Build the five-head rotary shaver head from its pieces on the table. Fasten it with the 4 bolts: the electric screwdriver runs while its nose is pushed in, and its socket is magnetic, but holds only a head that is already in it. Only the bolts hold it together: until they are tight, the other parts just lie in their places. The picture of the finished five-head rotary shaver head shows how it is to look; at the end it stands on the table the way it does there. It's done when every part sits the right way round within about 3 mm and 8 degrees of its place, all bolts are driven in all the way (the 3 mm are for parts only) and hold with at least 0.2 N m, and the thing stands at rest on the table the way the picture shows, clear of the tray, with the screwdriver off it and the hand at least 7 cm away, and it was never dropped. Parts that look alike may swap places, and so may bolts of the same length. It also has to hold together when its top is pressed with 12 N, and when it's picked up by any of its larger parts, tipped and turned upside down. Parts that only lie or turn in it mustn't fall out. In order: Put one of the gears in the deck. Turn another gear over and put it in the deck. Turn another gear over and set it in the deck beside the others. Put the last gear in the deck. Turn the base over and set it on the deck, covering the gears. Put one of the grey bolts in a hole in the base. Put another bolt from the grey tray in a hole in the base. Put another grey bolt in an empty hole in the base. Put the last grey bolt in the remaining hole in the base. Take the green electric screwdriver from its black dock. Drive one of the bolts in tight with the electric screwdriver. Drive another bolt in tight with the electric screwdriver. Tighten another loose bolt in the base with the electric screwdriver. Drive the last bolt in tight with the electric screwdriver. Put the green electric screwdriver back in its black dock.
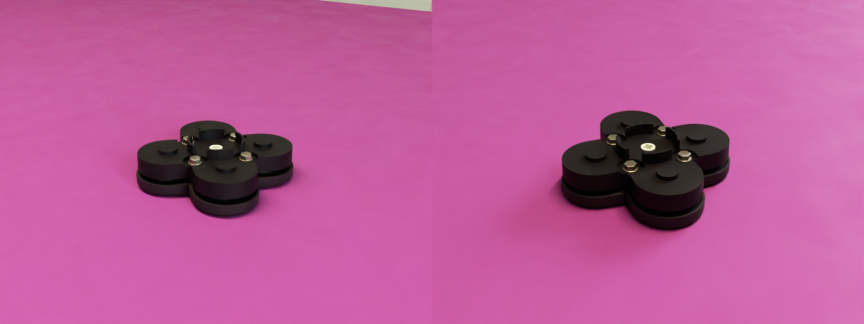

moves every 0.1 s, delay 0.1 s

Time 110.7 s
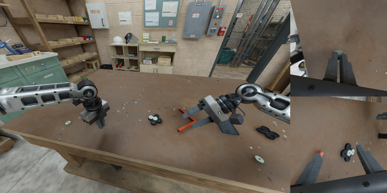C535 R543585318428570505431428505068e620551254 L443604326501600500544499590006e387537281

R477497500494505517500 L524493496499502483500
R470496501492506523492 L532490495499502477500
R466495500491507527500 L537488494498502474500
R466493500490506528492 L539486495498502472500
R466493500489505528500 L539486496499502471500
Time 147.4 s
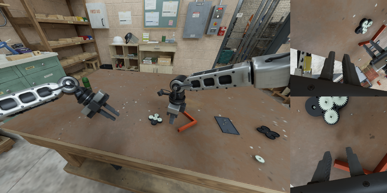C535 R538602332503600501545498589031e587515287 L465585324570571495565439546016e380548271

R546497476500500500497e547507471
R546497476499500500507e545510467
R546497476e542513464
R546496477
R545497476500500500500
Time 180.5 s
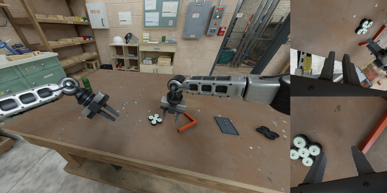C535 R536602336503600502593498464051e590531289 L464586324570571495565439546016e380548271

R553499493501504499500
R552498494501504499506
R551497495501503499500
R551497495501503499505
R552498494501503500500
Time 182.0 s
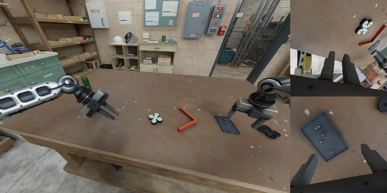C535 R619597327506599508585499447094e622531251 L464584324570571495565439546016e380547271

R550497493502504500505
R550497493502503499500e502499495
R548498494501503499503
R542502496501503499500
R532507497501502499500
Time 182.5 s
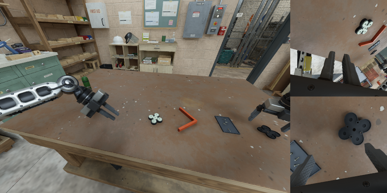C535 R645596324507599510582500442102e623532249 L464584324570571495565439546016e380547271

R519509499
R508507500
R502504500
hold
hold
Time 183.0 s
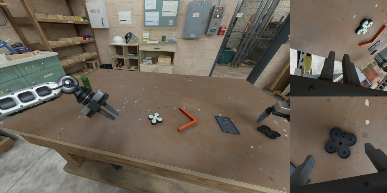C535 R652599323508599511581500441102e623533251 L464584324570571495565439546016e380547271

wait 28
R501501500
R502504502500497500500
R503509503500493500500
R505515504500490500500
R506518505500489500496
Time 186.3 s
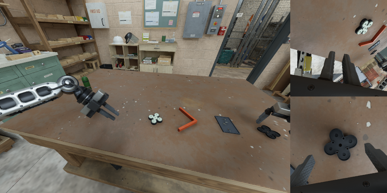C535 R653602324507599511585500447102e622534253 L464584324570571495565439546016e380547271

R505518504500491500500
R503515502500494500500
R502511501
R501508500
R500504500
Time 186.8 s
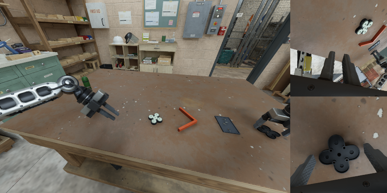C535 R655610325506599512590500457098e620538257 L464584324570571495565439546016e380547271

R501502500501500500503
hold
R500500500500500500495
R500500500500500500460
R500500500500500500460
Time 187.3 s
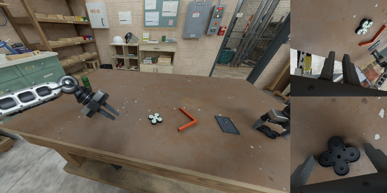C535 R656611325506599513590500457084e620538256 L464584324570571495565439546016e380547271

R500500499500500500490
R500498499500500500490
R500494500500500500490
R500489500
R499484501
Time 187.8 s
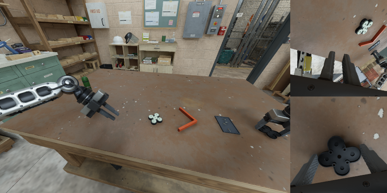C535 R656609325506599513590500457083e621537255 L464584324570571495565439546016e380547271

R500483501
R500487500
R500492500
hold
hold
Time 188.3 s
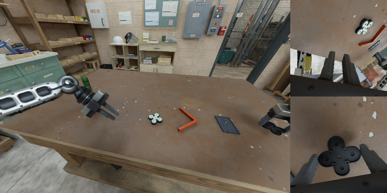C535 R655603325506599513590500457083e621535255 L464584324570571495565439546016e380547271

hold
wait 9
R499498500
R496496500
R488493500
R478492501
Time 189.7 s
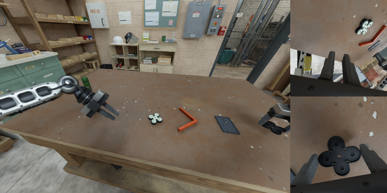C535 R654602325506599513590500457083e622534253 L464584324570571495565439546016e380547271

R466494503
R458498505499499500500
R453500507e500494499
R451500506
R450500505
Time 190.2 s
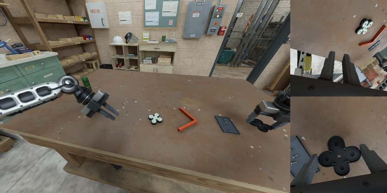C535 R634600328506599512591500458083e623532250 L464585324570571495565439546016e380547271

R450500506500499501500
R449499507
R449499507
R449499507500499500500e492494517
R450499508
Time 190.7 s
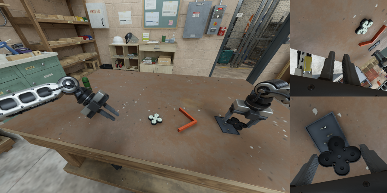C535 R607600331506599512591500459083e620531256 L464585324570571495565439546016e380547271

R451499508
R451500507
R451500506500499501500
R450500506
R450500507500499500500e479495526
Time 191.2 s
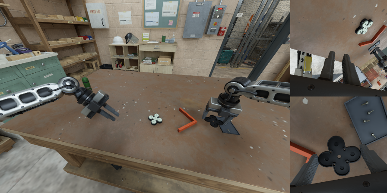C535 R581600334505599512592500460083e613530268 L464585324570571495565439546016e380548271

R452500507
R453499506
R452499505500499501500
R451500506
R451500507
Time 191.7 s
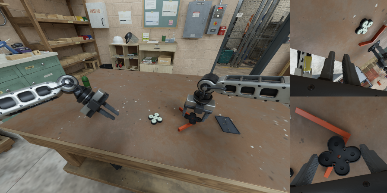C535 R554599337505599512592500461083e599527282 L464584324570571495565439546016e380547271

R451500507500499500500
R451500507e464498522
R451500506
R451500506
R454501506501499500500
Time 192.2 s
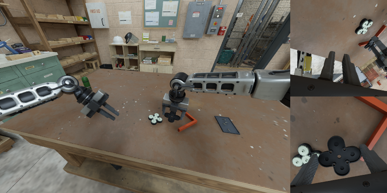C535 R528599341505599512592500462083e580528293 L464584324570571495565439546016e380547271

R458501505
R467503504
R480507503
R491509502
R497508501
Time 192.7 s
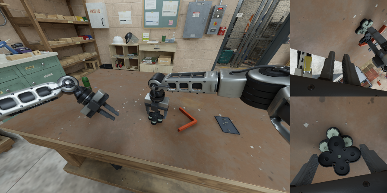C535 R511601343505599513593500462083e567530297 L464584324570571495565439546016e380547271

R499506501
hold
hold
hold
hold
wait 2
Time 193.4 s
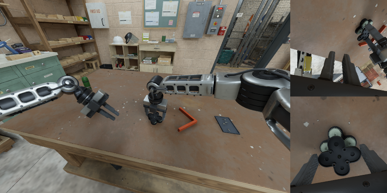C535 R511603343505599513593500463083e566531297 L464584324570571495565439546016e380547271

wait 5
R501502502
R502504504
R503506507500500501500
R504507508
R504507507
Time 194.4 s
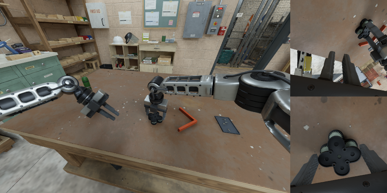C535 R512605346504599513593501463083e566533297 L464584324570571495565439546016e380547271

R503507505501499501500
R501504503
R500502501500500500500
R499503500
R499504499
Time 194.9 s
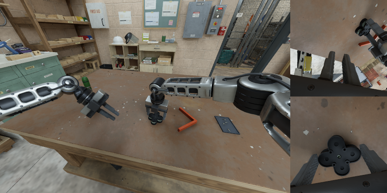C535 R513607347504599513593502463083e566534298 L464584324570571495565439546016e380547271

R499505499
R499506499
R498507498
hold
R499507499500499500500
hold
R499507500
R498507500499501500500
R498507499499502500500
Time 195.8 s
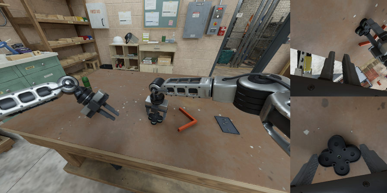C535 R512607347504599514593502464083e566534298 L464584324570571495565439546016e380547271

R499507498
R499507499500500500500
R499507500499498500500
R498507500
R497508498
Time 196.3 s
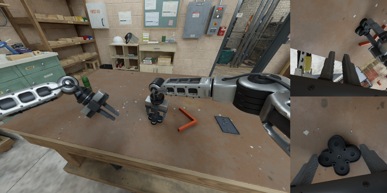C535 R512607347504599514593502463083e566535298 L464584324570571495565439546016e380547271

R499508498500501500500
R500508499500502500500
R499508499
R498508499499500500500
R498509499
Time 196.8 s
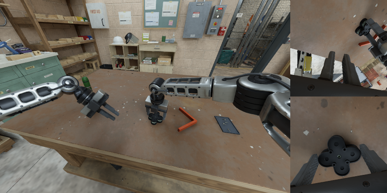C535 R512607348504599514593502462083e566534298 L464584324570571495565439546016e380547271

R498510499499499500500
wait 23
R498507499501499500500
R498503499504497499500
R497502499504497499500
hold
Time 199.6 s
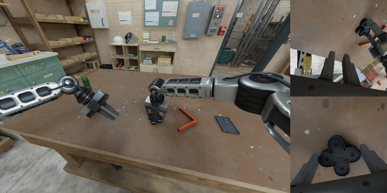C535 R512607347505598518594502465083e567533297 L464584324570571495565439546016e380547271

R499504500
R500505500
hold
R500505499 L500501500
R501505500
R501506501500499499500
R501506500
R500506499500501500500
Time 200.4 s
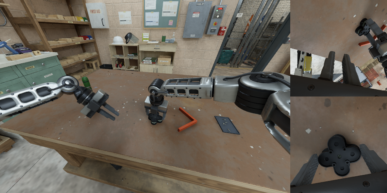C535 R512607347505598518594502466084e566534298 L464584324570571495565439546016e380547271

R501506499500502500500
R502506499500502500500
R501506500500500500500
R500506501500498500500
R500507500
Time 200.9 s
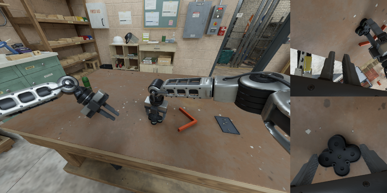C535 R512607347505598519594502465083e566534298 L464584324570571495565439546016e380547271

R500507498
R501506499500501500500
R501507500499502500500
R501507500499502500500
R500507500
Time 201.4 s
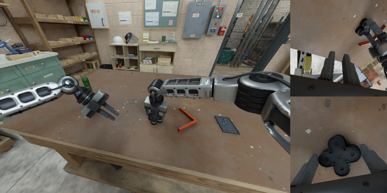C535 R512607347505598518593502464083e566534298 L464584324570571495565439546016e380547271

hold
R500508499500499501500
hold
hold
hold
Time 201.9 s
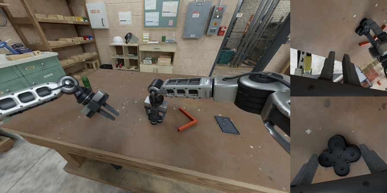C535 R512607347505598519594502465083e566534298 L464584324570571495565439546016e380547271

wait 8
R501507499499501500500
R501505499499503500500
R502504499500504500500
hold
R501505498
R501506498
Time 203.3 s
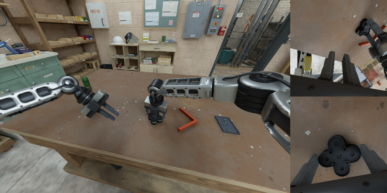C535 R512607347506598519592502462083e566533297 L464584324570571495565439546016e380547271

R501507498499500500500
R502507497
R502507498
R501507500499499500500
hold
R501507498500501500500
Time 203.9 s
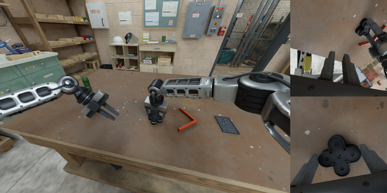C535 R512607347506598519593502462083e566534298 L464584324570571495565439546016e380547271

R501507498500502500500
R502507500499502500500
hold
R500508500499498500500
R500508499
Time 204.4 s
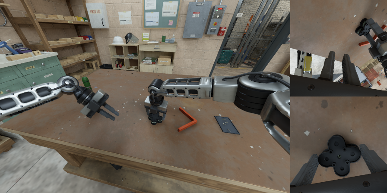C535 R512607347506598518592502461083e566534298 L464584324570571495565439546016e380547271

R501508499
R502508499500500500500
R501508500500502500500
hold
R500508499
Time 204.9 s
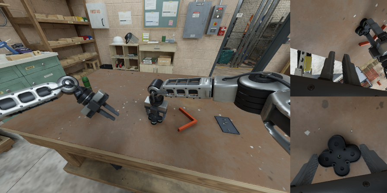C535 R512607347506598519592502461083e566534298 L464584324570571495565439546016e380547271

hold
R501509499499499500500
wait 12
R501508499
R501505498
R501504498
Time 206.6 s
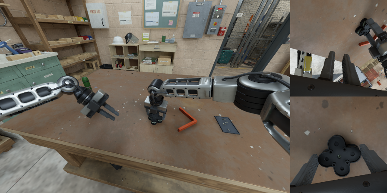C535 R512607347506598519592501461083e566534298 L464584324570571495565439546016e380547271

hold
R501505499
R501506499
R501507499
R502507499
R501507499
R499508499500498500500
R499508499500499500500
R501508498499501500500
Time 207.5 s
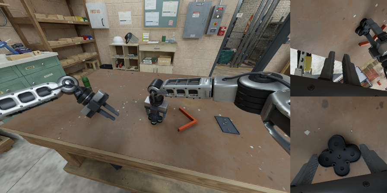C535 R512607347506598519593502463083e566534298 L464584324570571495565439546016e380547271

R502508498499502500500
R501508500499502500500
hold
R500508498500499500500
R501508498500498501500
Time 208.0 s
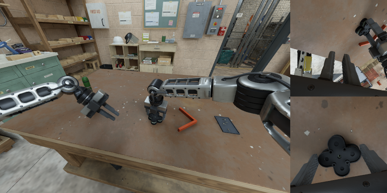C535 R512607347506598519592501461083e566534298 L464584324570571495565439546016e380547271

R502509498
R502509499499500500500
R500509499499502499500
hold
R501509498
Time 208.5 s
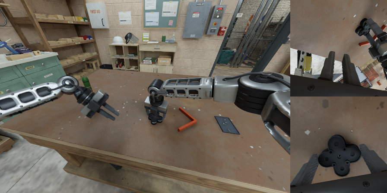C535 R512607347507598519592501461083e566534298 L464584324570571495565439546016e380547271

R502509498499500501500
R502510498
R501511498499499500500
hold
hold
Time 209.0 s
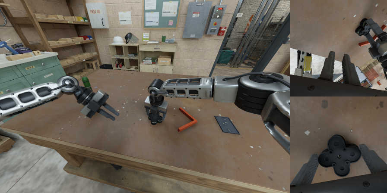C535 R512607347506598519592502461083e566534298 L464584324570571495565439546016e380547271

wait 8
R501510499
R501508499
R501505498
hold
hold
R502506499
R502507499
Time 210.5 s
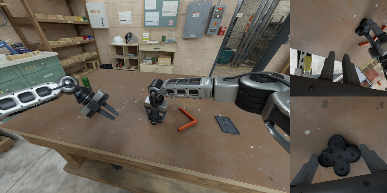C535 R512607347506598519592502462083e567534298 L464584324570571495565439546016e380547271

R502507500
hold
R501507499499499500500
hold
R502507498499500500500
R503507499499502500500
R502507500
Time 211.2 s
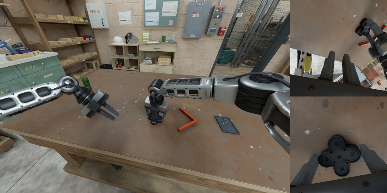C535 R512607347505598519593502462083e567534297 L464584324570571495565439546016e380547271

R501507500499502500500
R501508499500500500500
R501508498500498500500
R502508499
R502508500
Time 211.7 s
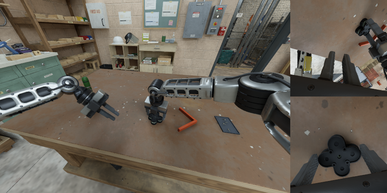C535 R512607347505598519593502462083e567534298 L464584324570571495565439546016e380547271

R501509500499501500500
R500509499499503499500
R501509499499502500500
R501509499499500500500
hold
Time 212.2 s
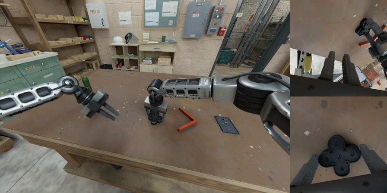C535 R512607347506598519592502460083e566534298 L464584324570571495565439546016e380547271

R501510499499499500500
hold
hold
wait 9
R501508499e500500500
R501505499
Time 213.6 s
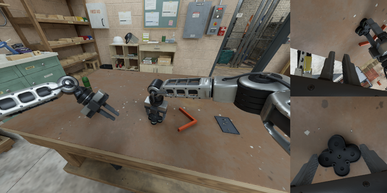C535 R512607347506598519592502461083e566534298 L464584324570571495565439546016e380547271

R501504499
hold
R501505499
R501506499
R501507500
hold
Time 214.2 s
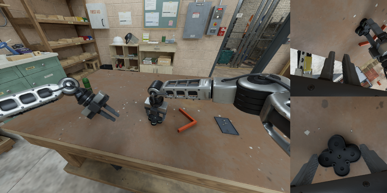C535 R512609347506598518592502461083e566535298 L464586324570571495565439546016e380548271

R501507500500499500500
R501507498500498500500
hold
R502508500499501500500
R502508500499503500500
R500508500
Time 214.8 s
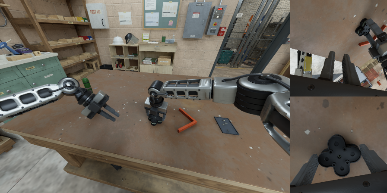C535 R512609347506598519592502462083e566535298 L464586324570571495565439546016e380548271

R501508499
R502508498500498500500
hold
R502509500499499500500
R501509499
